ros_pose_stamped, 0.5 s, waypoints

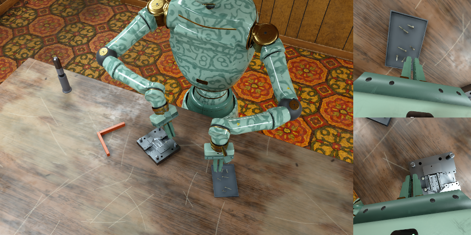R 497 -7 56, 21 42 -88, 89 -45 0, 6. L 565 231 42, 18 9 -98, 43 -90 0, 7. Base. Camera 1304 407 1279, -57 -27 -77, -41 91 -2
right_pose: {position: {x: 0.4970, y: -0.0067, z: 0.0560}, orientation: {x: -0.826, y: -0.509, z: -0.208, w: 0.127}}
right_gripper: {position: 0.0061}
left_pose: {position: {x: 0.5648, y: 0.2307, z: 0.0422}, orientation: {x: -0.970, y: -0.219, z: -0.100, w: 0.023}}
left_gripper: {position: 0.0074}
base: {forward: 0.0000, left: 0.0000, turn_left: 0.000}

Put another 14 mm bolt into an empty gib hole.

right_pose: {position: {x: 0.4972, y: -0.0070, z: 0.0558}, orientation: {x: -0.826, y: -0.509, z: -0.208, w: 0.127}}
right_gripper: {position: 0.0001}
left_pose: {position: {x: 0.5646, y: 0.2293, z: 0.0383}, orientation: {x: -0.970, y: -0.219, z: -0.100, w: 0.022}}
left_gripper: {position: 0.0087}
base: {forward: -0.0001, left: -0.0002, turn_left: 0.000}
